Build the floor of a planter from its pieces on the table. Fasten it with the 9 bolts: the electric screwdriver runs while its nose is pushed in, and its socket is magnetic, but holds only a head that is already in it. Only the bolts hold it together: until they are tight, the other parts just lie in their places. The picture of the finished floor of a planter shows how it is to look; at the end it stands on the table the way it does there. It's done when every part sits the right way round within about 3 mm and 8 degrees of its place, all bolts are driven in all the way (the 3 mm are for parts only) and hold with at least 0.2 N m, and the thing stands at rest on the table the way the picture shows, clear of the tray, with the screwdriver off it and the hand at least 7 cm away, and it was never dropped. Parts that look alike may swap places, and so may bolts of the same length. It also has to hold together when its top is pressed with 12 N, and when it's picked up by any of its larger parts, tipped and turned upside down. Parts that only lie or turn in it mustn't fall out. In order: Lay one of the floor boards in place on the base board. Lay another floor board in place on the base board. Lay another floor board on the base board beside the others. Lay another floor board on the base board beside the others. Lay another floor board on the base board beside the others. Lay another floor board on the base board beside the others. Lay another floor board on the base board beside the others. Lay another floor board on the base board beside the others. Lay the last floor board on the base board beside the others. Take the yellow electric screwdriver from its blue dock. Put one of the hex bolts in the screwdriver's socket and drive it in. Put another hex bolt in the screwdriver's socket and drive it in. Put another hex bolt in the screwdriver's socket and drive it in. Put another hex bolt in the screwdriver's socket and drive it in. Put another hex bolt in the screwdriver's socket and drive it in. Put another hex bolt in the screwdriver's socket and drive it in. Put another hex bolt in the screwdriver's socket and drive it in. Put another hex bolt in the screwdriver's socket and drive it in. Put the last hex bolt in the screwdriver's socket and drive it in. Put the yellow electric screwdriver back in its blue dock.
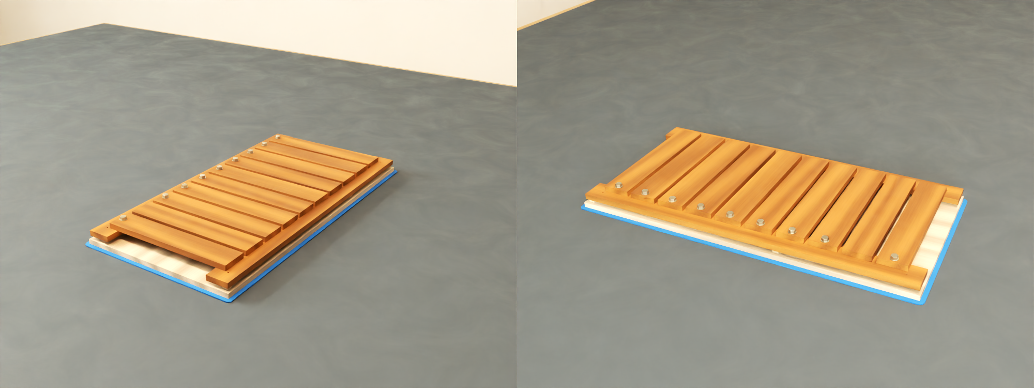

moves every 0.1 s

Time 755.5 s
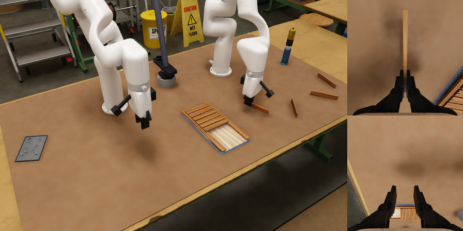C540 R465685451500600500446500584036e403590532 L585719529500600499432499426004e565589606

L501482501
L501492500
hold
hold
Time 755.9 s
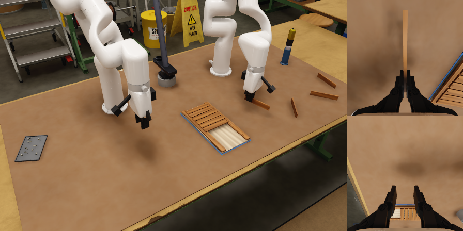C540 R465685451500600500446500584036e403590532 L585714529500600500432499426004e565589610

hold
hold
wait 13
R509498504500497500500 L500494500
R526496511500491500500 L500482499500499501500
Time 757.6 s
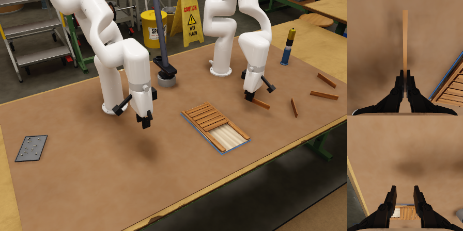C540 R468684452500600500444500583036e404590532 L585712530500600500433499426004e565589611

R540494518500486500500 L499474492502491506500
R543494520500485500500e510498492 L495474483507480513500
R546493521500485500500 L492479476510471520500
R547492522500485500500 L490486472510468522500
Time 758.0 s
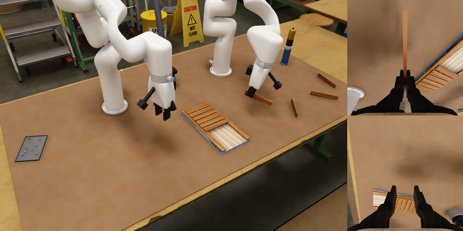C540 R484682460500600500429500570036e408589529 L583703523483598504453496412004e565589608

R548491522500484500500 L491492472511467523500
R547491521500485500500 L489495472511468523500e500512458
R546492522500485500500 L491496471514467523500
R546493522501484500500 L490497470518469523500
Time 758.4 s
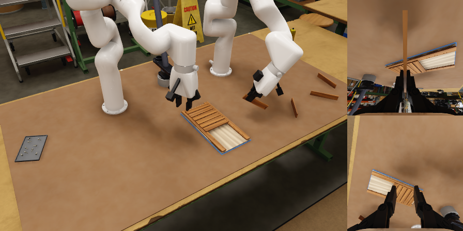C540 R506678471500600499414500550036e418588527 L578700510447585504505508400004e566594591

R545494520501484500500 L491498470521472523500
R547495519500484499500 L491499471524474523500
R548493519500484499500 L491498471527475523500
R545492519500485500500 L490497471528478522500
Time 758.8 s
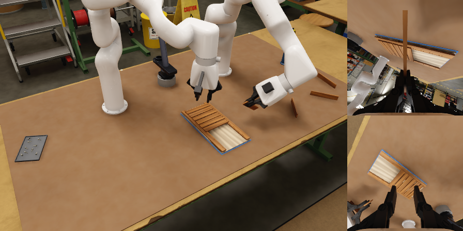C540 R526675479500600500404500529036e431589527 L574698498422562505531546417004e571605572

R545492519500485500500 L490496471530480522500
R544496519500485500500 L490496471532482523500
R537505515500488500500 L491496472533486523500
R529516513500491500500 L490497472534489522500
